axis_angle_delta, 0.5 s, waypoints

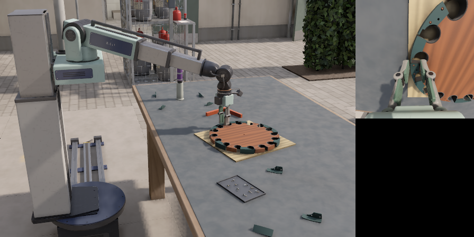R 679 -344 41, 2 -2 -100, 39 -92 3, 24. Base. Camera 107 -1971 728, 20 91 -37, 98 -21 -1

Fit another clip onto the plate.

position: 0.8 -2.9 2.6; rotation: -0.58 0.71 0.41 17.0; gripper: 6.4
